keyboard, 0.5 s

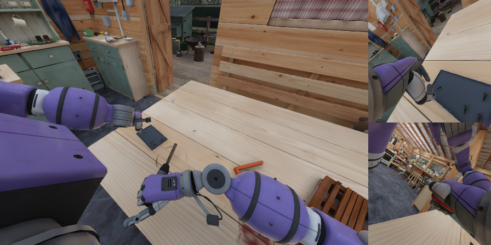R -117 411 97, -59 81 -5, -81 -59 -7, 0, tips 67 94 79, 21 35 72, 5 35 71, -11 33 66. L -222 459 437, -2 100 7, 20 8 -98, 2, tips 18 -34 106, 18 -59 107, 7 -44 74, -10 -41 66. Base. Head 36 44. Camera 502, 0 69 72, 100 0 0

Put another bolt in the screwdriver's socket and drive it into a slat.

L> x2 thumb 0 -3 1 index -1 -2 2 middle -1 0 0 ring 0 0 1
